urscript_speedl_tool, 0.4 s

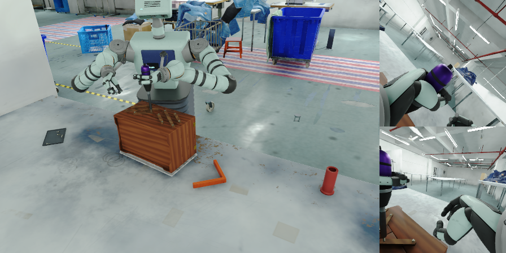R -315 465 1122, 56 72 -41, -34 -26 -91, 5, tips 15 27 91, 15 52 91, 5 37 62. L -236 388 1104, -99 -5 -15, -14 -4 99, 0, tips 11 -38 96, 17 -26 97, 5 -37 68. Base. Camera 750, -2 49 87, 100 4 0

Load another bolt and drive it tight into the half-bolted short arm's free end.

speedl(in_tool([0.000, 0.000, 0.000, 0.00, 0.00, 0.00]), a=5) # right
rq_move(241) # right
set_thumb([0.000, 0.000, 0.000]) # right
set_index([0.000, 0.000, 0.000]) # right
set_middle([0.000, 0.000, 0.000]) # right
speedl(in_tool([-0.001, 0.000, 0.000, 0.00, 0.00, 0.00]), a=5) # left
rq_move(255) # left
set_thumb([0.000, 0.000, 0.000]) # left
set_index([-0.002, -0.001, 0.003]) # left
set_middle([0.000, 0.000, 0.000]) # left
set_base([0.000, 0.000, 0.000])
